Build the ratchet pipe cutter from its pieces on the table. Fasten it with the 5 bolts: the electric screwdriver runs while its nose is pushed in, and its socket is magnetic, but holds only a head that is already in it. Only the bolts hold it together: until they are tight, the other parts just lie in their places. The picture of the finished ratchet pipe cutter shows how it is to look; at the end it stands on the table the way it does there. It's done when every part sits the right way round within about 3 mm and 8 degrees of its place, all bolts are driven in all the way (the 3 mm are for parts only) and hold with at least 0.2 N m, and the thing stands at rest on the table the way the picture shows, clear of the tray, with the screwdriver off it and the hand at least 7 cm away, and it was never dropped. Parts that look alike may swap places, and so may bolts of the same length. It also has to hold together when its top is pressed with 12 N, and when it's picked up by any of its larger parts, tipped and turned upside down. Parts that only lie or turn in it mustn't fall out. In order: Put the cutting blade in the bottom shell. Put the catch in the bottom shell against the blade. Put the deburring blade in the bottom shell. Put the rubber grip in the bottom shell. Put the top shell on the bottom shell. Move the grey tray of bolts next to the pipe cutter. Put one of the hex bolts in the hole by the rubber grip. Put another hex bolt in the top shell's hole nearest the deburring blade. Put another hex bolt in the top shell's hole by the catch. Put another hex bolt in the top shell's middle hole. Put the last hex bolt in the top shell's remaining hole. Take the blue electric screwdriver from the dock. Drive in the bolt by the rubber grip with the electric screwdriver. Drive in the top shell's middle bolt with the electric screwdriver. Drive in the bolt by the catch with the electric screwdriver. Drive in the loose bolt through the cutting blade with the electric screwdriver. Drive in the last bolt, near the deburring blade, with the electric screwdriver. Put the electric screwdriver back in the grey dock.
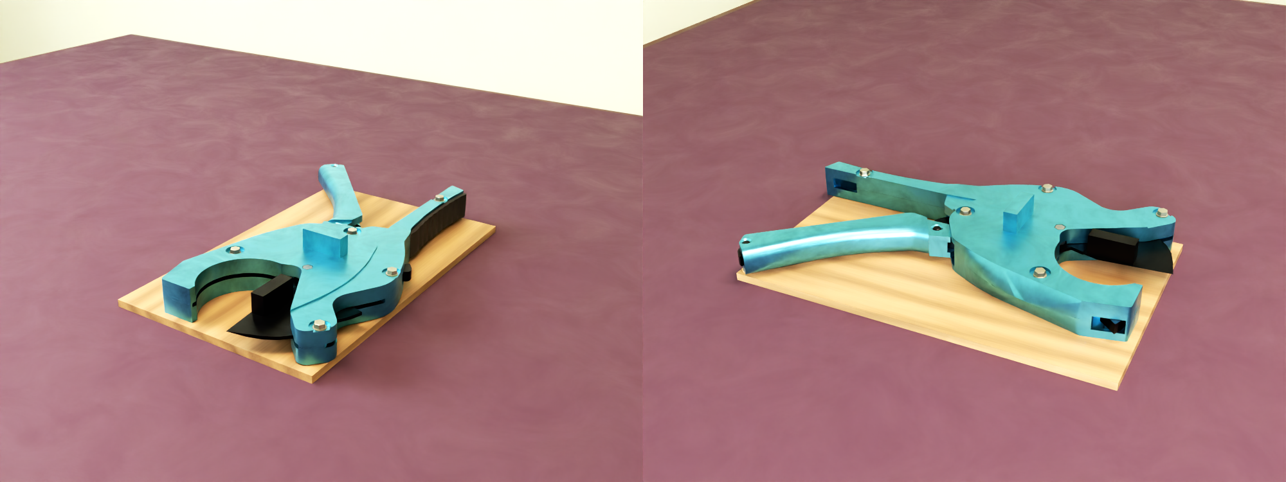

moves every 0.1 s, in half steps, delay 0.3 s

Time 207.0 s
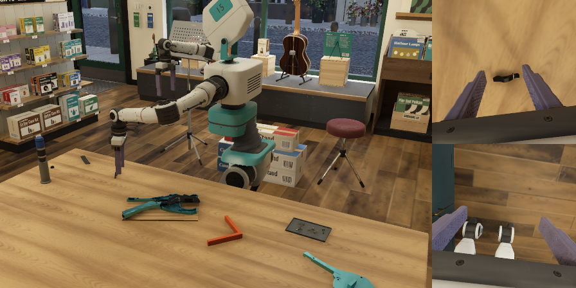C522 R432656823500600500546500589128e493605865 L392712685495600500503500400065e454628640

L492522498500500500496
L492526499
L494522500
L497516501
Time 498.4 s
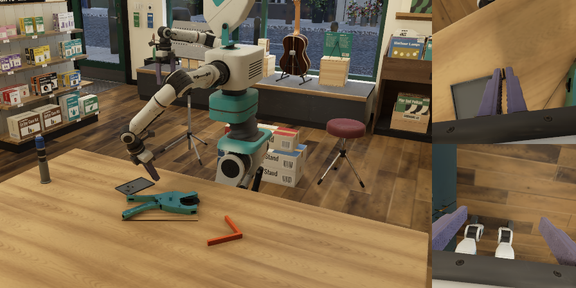C522 R432641824500600500545500589128e493588865 L439709659532590528566500425008e469594635

L542490446481524534500
L538490441483524534500
L535486436485524535500e550454522
L533484431487524536500
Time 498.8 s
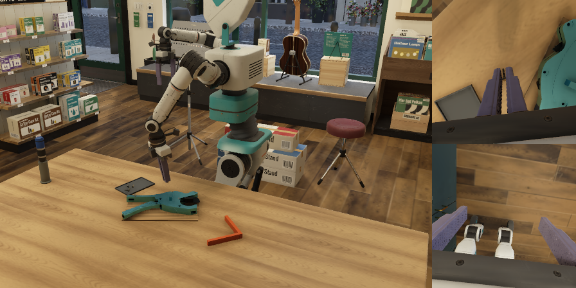C522 R433641824500600500545500589128e493588865 L451707649512599507551500414008e482576636

L531486424488524538500
L532488418490524539500
L534490414490524539500
L528490410490524537500
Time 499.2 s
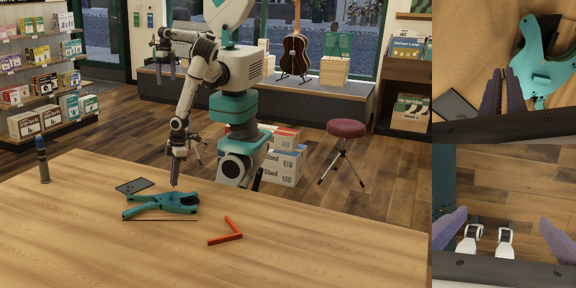C522 R433641824500600500545500589128e493589865 L459704635486599495534500406008e494566640

L521496414492520533500e525536487
L515504427496516526500
L507510446496512520500e512546483
L504514468498506512500
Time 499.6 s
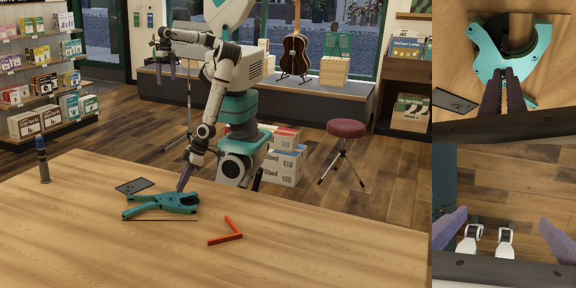C522 R433641824500600500545500589128e493589865 L466701617456590493516501401008e514570640

L502518486499502504500
L500516494
L499510497
L500504500500500500500
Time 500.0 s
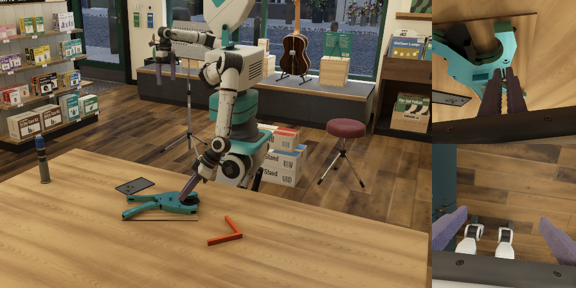C522 R433641824500600500545500589128e493589865 L468703605442582496507500400008e515579637

L500502500
hold
hold
hold
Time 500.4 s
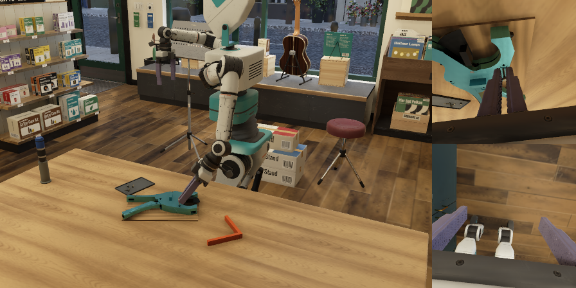C522 R433641824500600500545500589128e493589865 L468706604442582496506500400008e515582636

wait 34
L500502500498500499500
L500502500494500498500
L500502500494500500500
L502502501494500500500
hold
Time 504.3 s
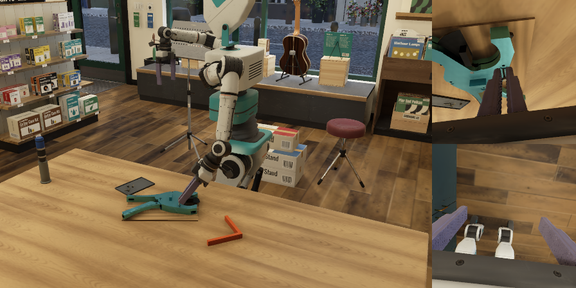C522 R433641824500600500545500589128e493589865 L468706604443582496506499400008e515582636

L500500500
hold
hold
hold
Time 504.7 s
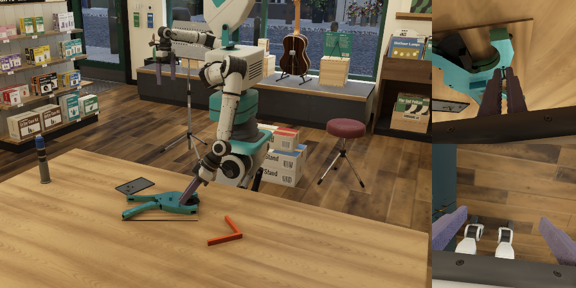C522 R433641824500600500545500589128e493589865 L469706604443582492506495400008e519582637

hold
R500502500 L500502500
R500508500 L500508500
R500514500e500516500 L500514500
R500510500 L500510500
hold
R500498500
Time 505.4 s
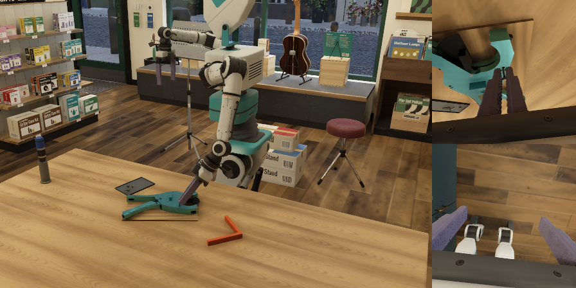C522 R433642824500600500545500589128e493589865 L469707604443582493506495400008e519583636

L500502500
hold
hold
hold
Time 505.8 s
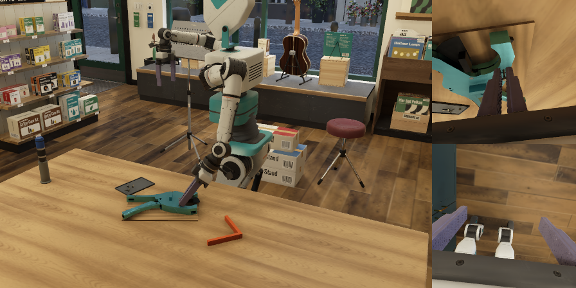C522 R433643824500600500545500589128e493591865 L469708604443582492506495400008e518584637

hold
L500500500500500500515
L500500500500500500508
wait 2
L500496500
L500492500
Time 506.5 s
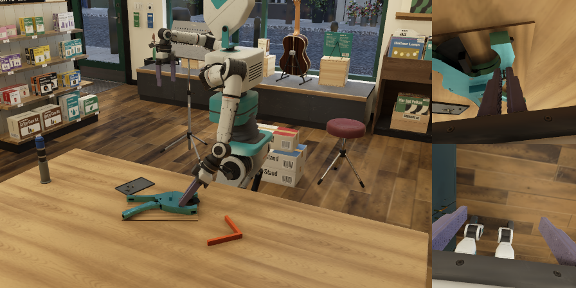C522 R433643824500600500545500589128e493591865 L469708604443582493506495400011e518584636

L500484500
L500476500
L502476501
L500482500
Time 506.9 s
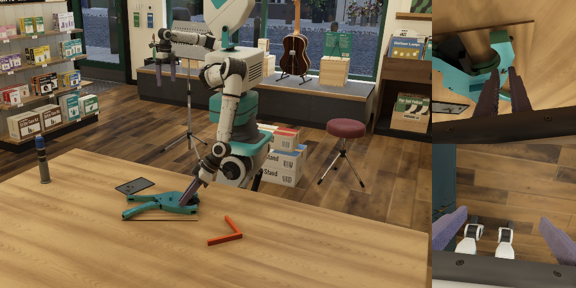C522 R433643824500600500545500589128e493591865 L469708604443582493506495400016e518583637

L499490502
hold
hold
hold
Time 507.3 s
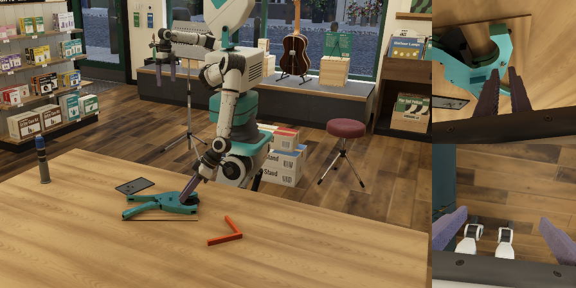C522 R433643824500600500545500589128e493591865 L469703604443582492506495400016e517579638

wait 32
L498500499501500498500
L487500500501496496500
L473502500502488494500
L449502501501478490500
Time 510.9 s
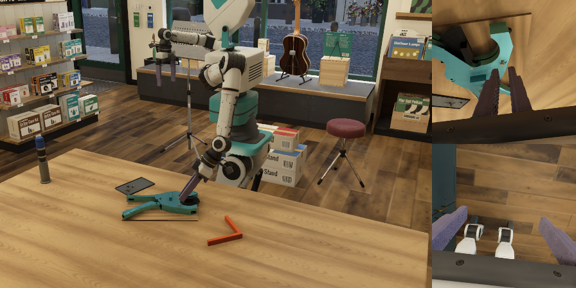C522 R433643824500600500545500589128e493591865 L469703604443582493506495400016e517579638

L426500502502472486500
L408500506504466480500
L403500509507462479500
L417500511507466483500
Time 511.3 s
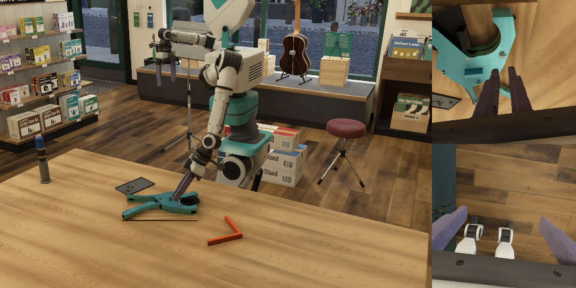C522 R433643824500600500545500589128e493591865 L460703604449585487518496402016e514577638

L435498507506472489500
L445496501503476490500e412488514
L442498505506474489500
L427500510511464485500
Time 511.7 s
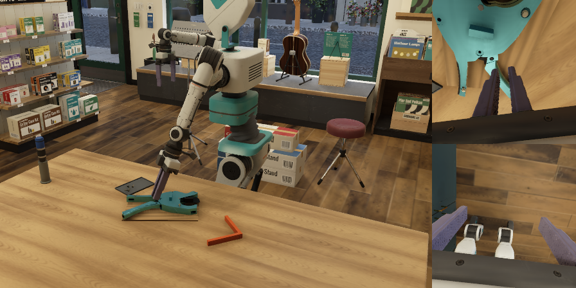C522 R433643824500600500545500589128e493591865 L442703606466592481542497409016e496574637

L414498514516454482500
L412500518519448481500
L416500519523448482500
L427500519524448484500
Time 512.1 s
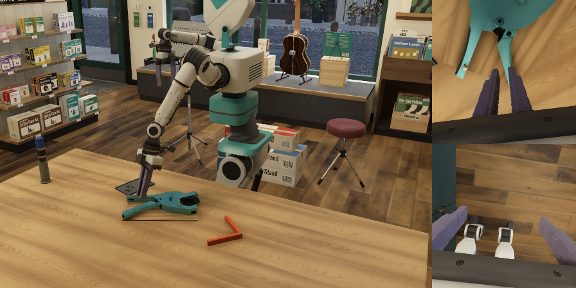C522 R433643824500600500545500589128e493591865 L427703608481596480562497422016e483576637

L435500521523448486500
L442500524525448489500
L448502525526448491500
L456502526527448494500
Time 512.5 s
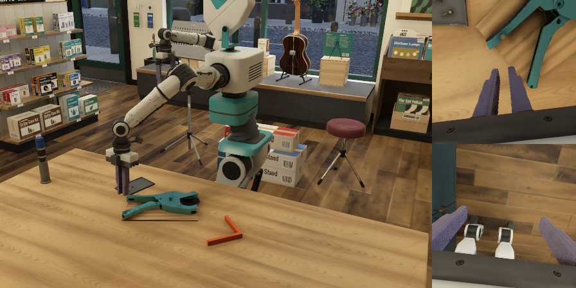C522 R433643824500600500545500589128e493591865 L410702612499600494587498451016e471591635

L462502528526448498500
L469500530527448500500
L479500533527448502500
L485500533525448506500
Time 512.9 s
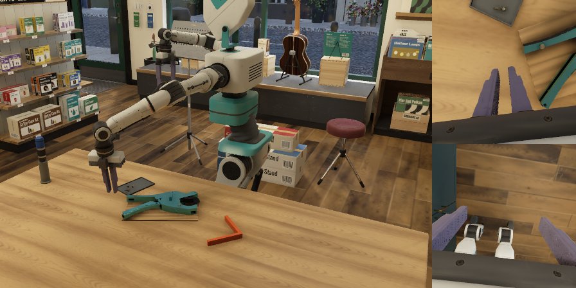C522 R433643824500600500545500589128e493591865 L399703618504599515599498488016e460607638

L492500533527448508500
L499498537528448511500
L506496542525448514500
L516496543524448516500
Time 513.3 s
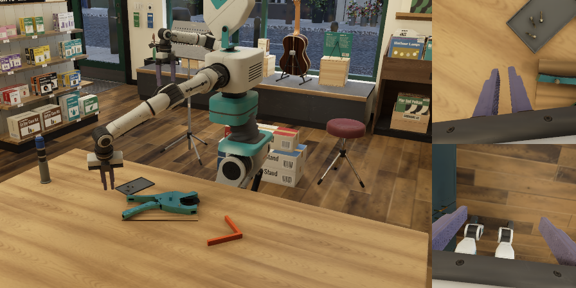C522 R433643824500600500545500589128e493591865 L394703626491594534596499527016e458610639

L525496546524448518500
L531498548521448521500
L535498547519450521500
L537498543517456520500
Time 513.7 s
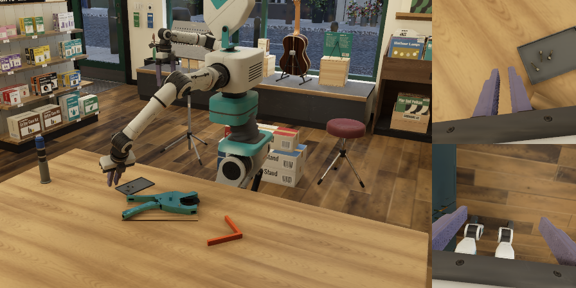C522 R433643824500600500545500589128e493591865 L396702635466584543578500562016e466598636

L533500536512464516500
L524502524507474511500
L514502517505486506500
L506502508503494503500
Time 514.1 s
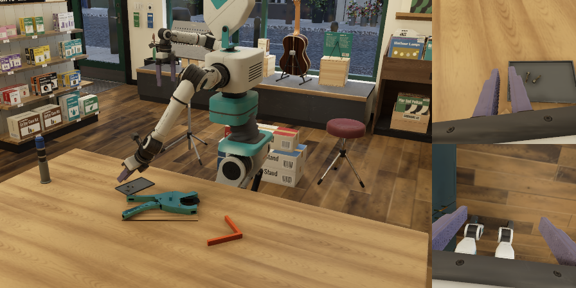C522 R433643824500600500545500589128e493591865 L404702644440572535551501586016e481590633

hold
hold
hold
hold
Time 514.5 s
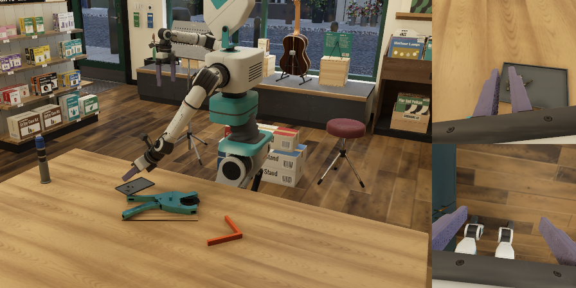C522 R433643824500600500545500589128e493591865 L407703647433568531542500591016e492593631

hold
R500504500 L499504502
R500518500e500518500 L499518502e504520499
R500534500e500536500 L500534500
R500542500e500544500 L500542500
